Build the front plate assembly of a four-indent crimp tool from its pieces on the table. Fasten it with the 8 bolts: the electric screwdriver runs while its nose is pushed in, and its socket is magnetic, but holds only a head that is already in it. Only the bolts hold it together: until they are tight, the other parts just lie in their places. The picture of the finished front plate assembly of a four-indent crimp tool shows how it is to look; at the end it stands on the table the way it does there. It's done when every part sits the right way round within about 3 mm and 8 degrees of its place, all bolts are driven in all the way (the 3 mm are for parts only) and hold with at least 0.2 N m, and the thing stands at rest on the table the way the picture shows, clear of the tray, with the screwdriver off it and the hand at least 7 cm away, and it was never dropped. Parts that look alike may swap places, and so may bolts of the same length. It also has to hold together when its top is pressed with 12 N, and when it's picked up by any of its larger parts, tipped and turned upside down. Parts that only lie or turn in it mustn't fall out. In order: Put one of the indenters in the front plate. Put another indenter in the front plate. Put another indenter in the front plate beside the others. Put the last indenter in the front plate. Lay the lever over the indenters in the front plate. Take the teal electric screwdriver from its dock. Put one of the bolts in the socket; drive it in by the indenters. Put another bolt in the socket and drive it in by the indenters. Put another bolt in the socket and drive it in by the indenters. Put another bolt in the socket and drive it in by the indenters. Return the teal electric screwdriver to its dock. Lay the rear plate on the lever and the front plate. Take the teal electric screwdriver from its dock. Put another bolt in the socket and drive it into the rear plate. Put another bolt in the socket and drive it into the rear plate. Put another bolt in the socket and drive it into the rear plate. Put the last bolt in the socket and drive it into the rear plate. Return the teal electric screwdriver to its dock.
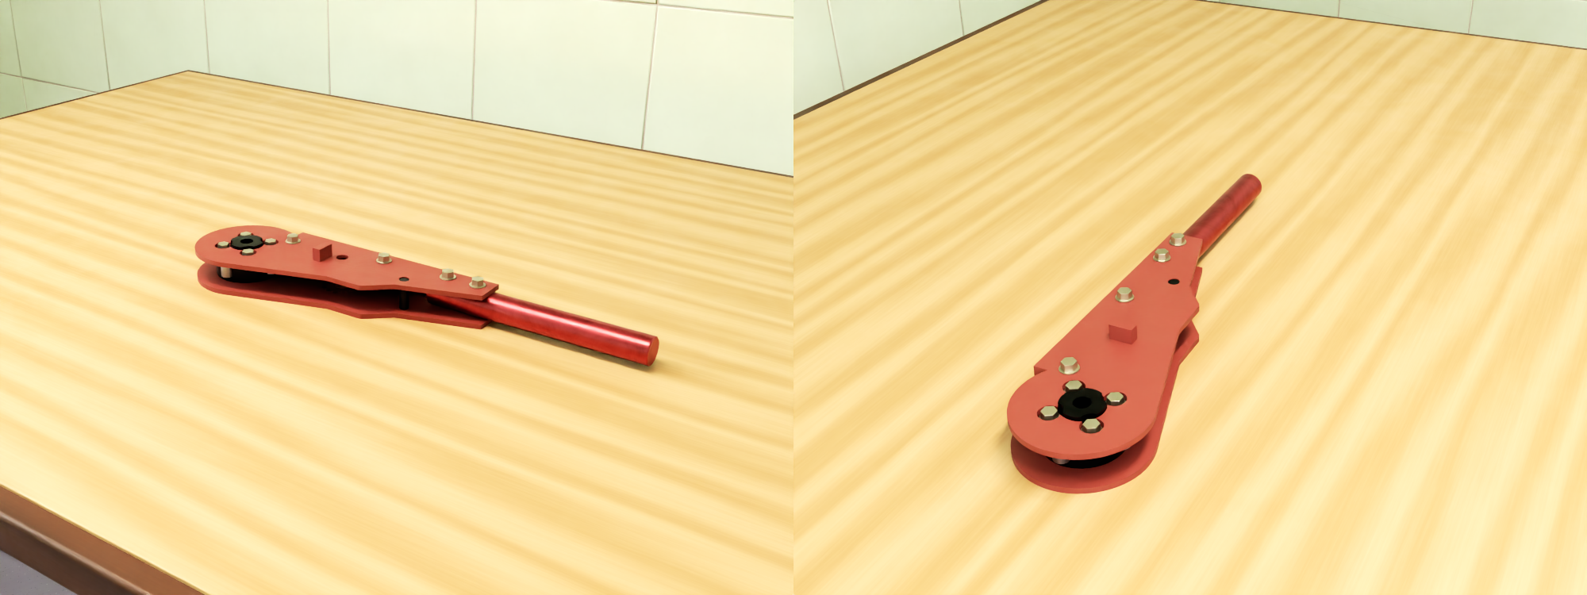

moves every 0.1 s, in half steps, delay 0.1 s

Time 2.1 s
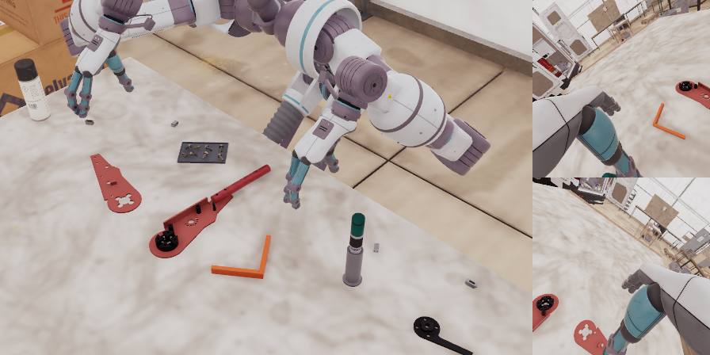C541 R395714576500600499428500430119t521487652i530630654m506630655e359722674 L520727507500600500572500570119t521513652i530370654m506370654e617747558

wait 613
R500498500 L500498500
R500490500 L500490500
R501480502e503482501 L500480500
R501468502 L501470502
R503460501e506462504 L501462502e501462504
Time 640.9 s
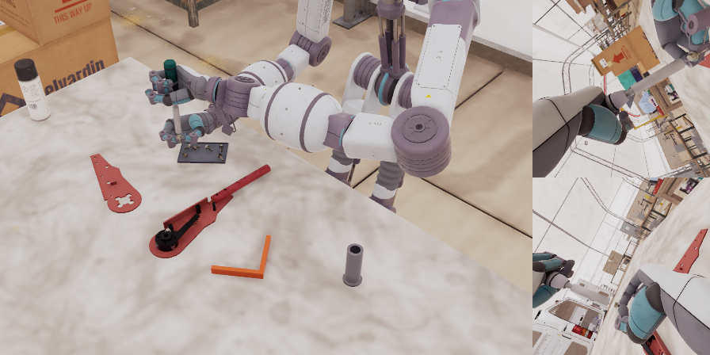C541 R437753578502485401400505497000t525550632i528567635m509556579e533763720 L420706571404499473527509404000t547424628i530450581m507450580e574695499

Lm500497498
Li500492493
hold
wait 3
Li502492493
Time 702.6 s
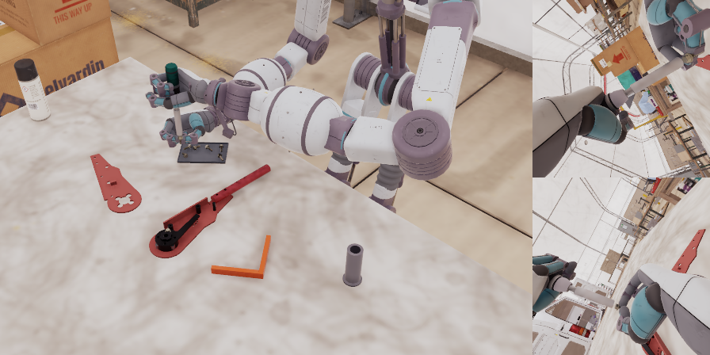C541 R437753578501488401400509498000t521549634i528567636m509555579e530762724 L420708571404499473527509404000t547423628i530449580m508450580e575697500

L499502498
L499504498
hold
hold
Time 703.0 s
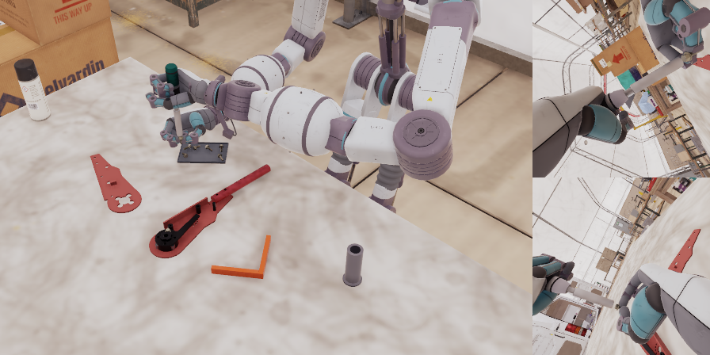C541 R437753578501489401401512498000t521550634i528567636m509555579e528761725 L420709570404500473527509404000t547423628i530449580m508450580e575698500

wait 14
Lm499499499
hold
hold
Lm500499499
hold
hold
hold
Lm501499499
Li501491495
hold
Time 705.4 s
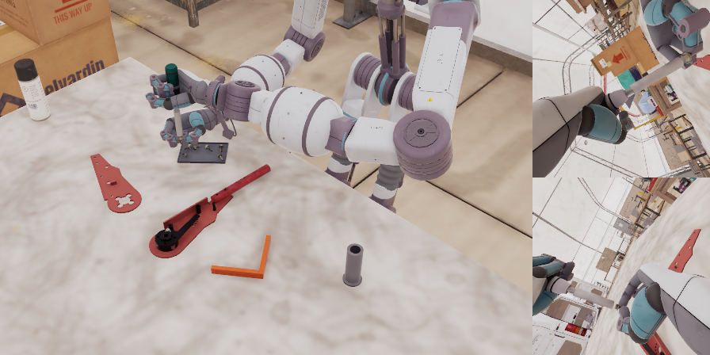C541 R437753578501489401401512498000t521550634i528567636m509555579e528761725 L420708570404499473527509404000t547423628i530449580m508450580e575698500

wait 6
Li501492494
Lm499500499
hold
hold
hold
hold
hold
Lm501500498
hold
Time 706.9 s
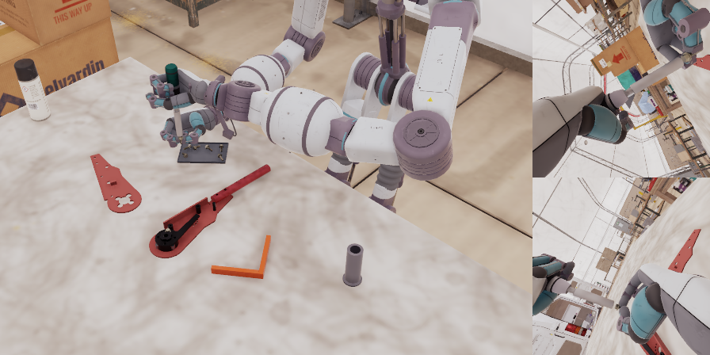C541 R437753578501489401401512498000t521550634i528567636m509555579e528761725 L420708570404499473527509404000t547423628i530449580m507450580e575698500

hold
hold
Lm500499499
hold
Ri504480484
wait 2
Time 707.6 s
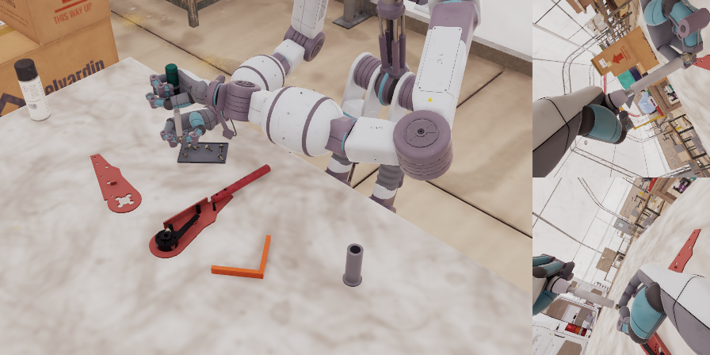C541 R437753578501489401401512498000t521550634i528567636m509555579e528761725 L420708570404499473527509404000t547423628i530449580m508450580e575698500

hold
Rt503517491
hold
hold
hold
hold
hold
Lm499499499
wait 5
Lm501500499
hold
hold
hold
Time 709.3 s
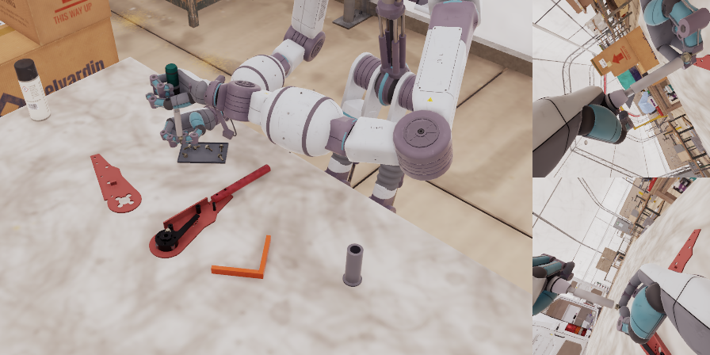C541 R437753578501489401401512498000t521550634i528567636m509555579e528761725 L420708570404499473527509404000t547423628i530449580m508450580e575698500

hold
hold
Lm500499499
hold
hold
Li501492494
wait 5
Rt504517491
hold
L502500499
L502504499m499500499e502498499
L502506499
L500504500
L500502500
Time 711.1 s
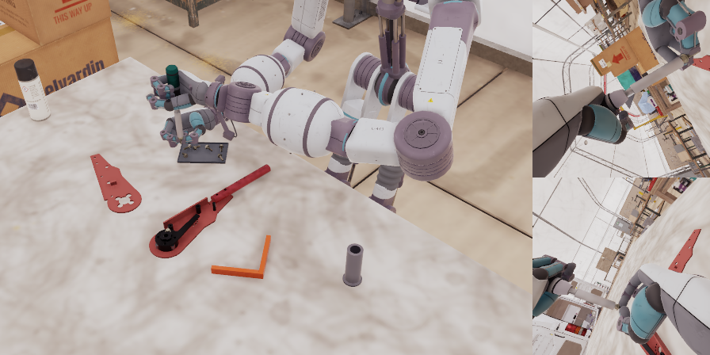C541 R437753578501489401401512498000t521550634i528567636m509555579e528761725 L420709570404499473527509404000t547423628i530449580m507450580e576699501

L498502501
L498504501m501499499
L501504502500500500500
L501504502
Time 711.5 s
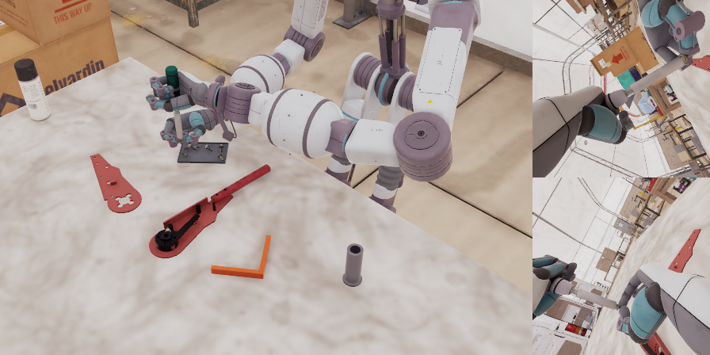C541 R437753578501490401401512498000t521550634i528567636m509555579e528761725 L420710570404499473527509404000t547423628i530449580m508450580e576700501

hold
L500502500
hold
hold
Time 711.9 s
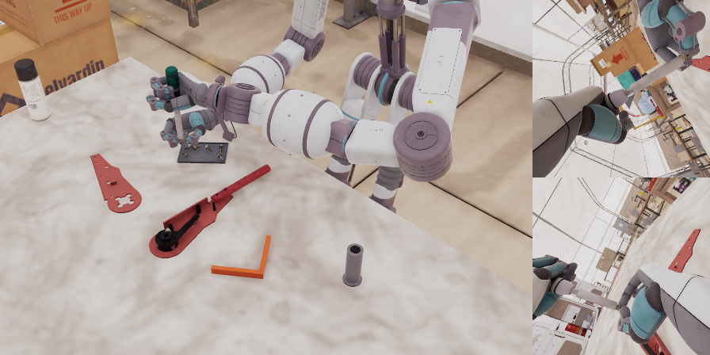C541 R437753578501489401401512498000t519550633i528566635m509555579e528761725 L420710571404500473527509404000t547423628i530449580m508450580e576700501

Rt505514493i503483486
Rt506511495i503485488m500500501
Rt505508497i502487490m500500502
Rt506506498i502490493m500500503
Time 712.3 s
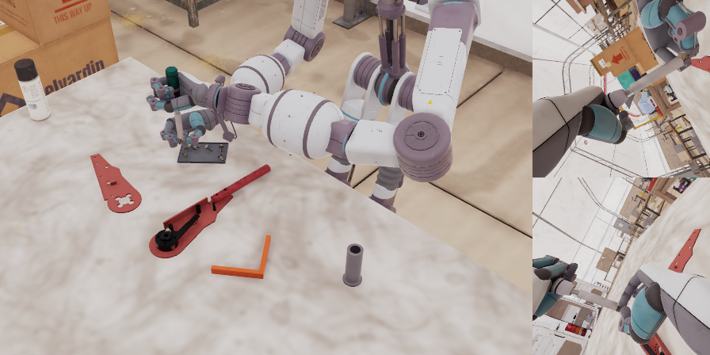C541 R437753578501489401401512498000t518550633i528566635m509555580e528761725 L420711570404499473527509404000t547423628i530449580m508450580e576701501

Rt506504499i501493495m500499503
Rt505502500i498497498m500499504 Lm500500498
Rt505502499i497498498m500499505
hold
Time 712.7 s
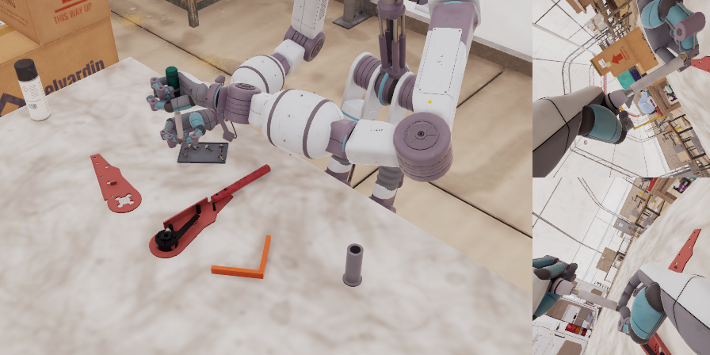C541 R437753578501489401401512498000t521549634i528567635m509554584e528761725 L420711570404500473527509404000t547423628i530449580m508450580e576700501

Rm500500503 Li502492494
Rt503504498i501495497
Rt502505498i501494497 Lm499500499
Ri501494496
Rt503506497i502493496
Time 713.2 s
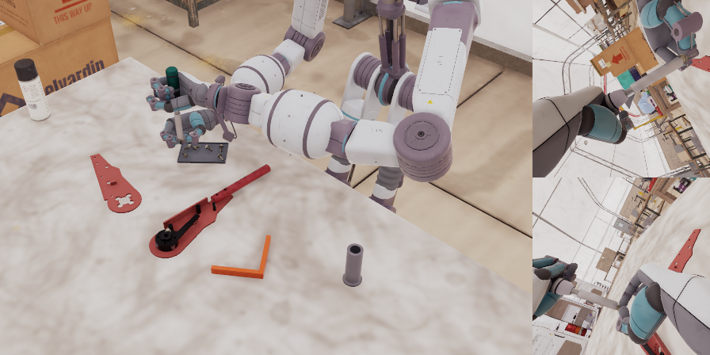C541 R437753579501489401401512498000t522549634i528567635m509554587e528761725 L420710570404499473527509404000t548423628i530449580m507450580e576700501

Rt503507497m500500499 Lm500499499
Ri502492495 Li501491494
Rt503508496
Ri501491495m500500499
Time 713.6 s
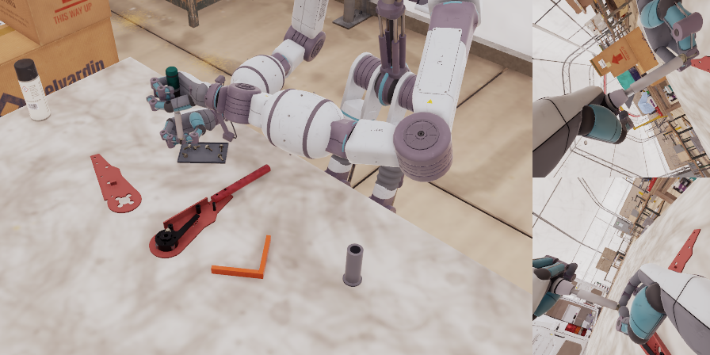C541 R437753578501489401401512498000t522549634i529567635m509554587e528761725 L420710570404500473527509404000t548423628i530449580m507450580e576700501

Rt503509496
Ri501490494m500500499 Li500492494
Rt503510495m500500499 Lm501499499
hold
Rt503511495i502489493m500500499
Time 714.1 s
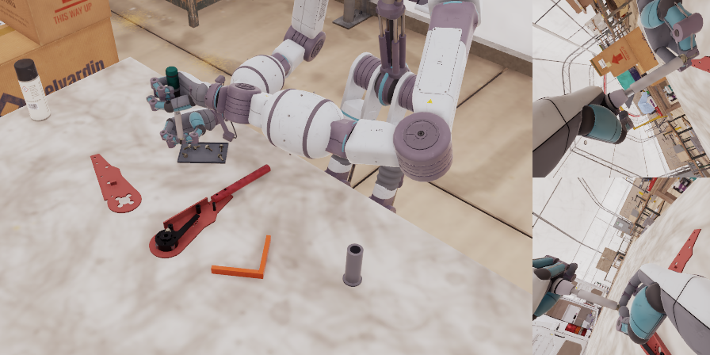C541 R437753578501489401401512498000t522549634i528567635m509554585e528761725 L420710570404500473527509404000t547423628i529449580m508450580e576700501

Rm500501499
Rt504512494i502488492m500501498
hold
Rt503509496i500490494 Li501492494
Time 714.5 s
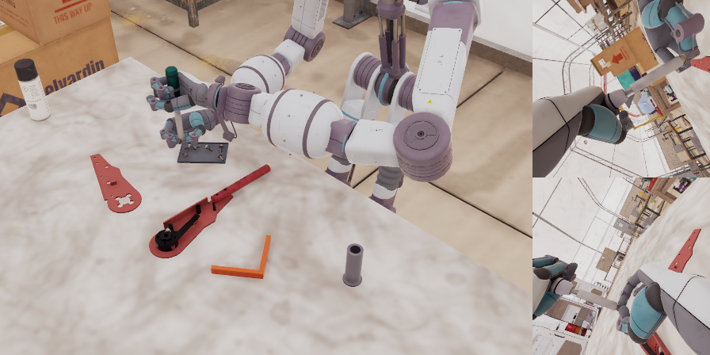C541 R437753578501489401401512498000t522550634i529567635m509555584e528761725 L420710571404500473527509404000t547423628i529449580m508450580e576700501

Rt504506497i502492495m500499501
Rt503503499i501495497m500499502
Rm500499503 Li502492494
Rt503504498m500500503 Lm499500499
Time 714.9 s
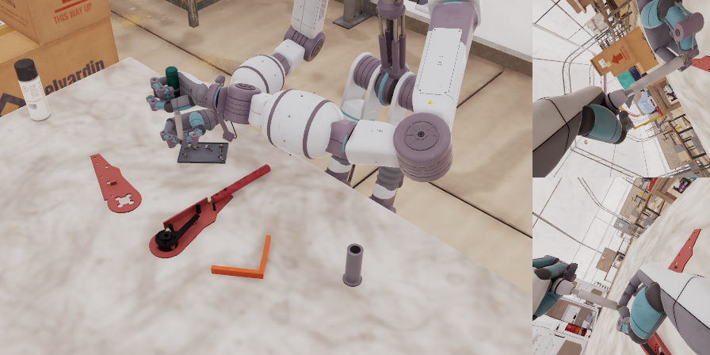C541 R437753578501489401401512498000t521549634i528567636m509554585e528761725 L420710570404499473527509404000t547423628i529449580m508450580e576700501

Rt503505498i501494497
Rt503506497i501493496
hold
Rt503507497
Ri502492495m500500499
Rt504508496
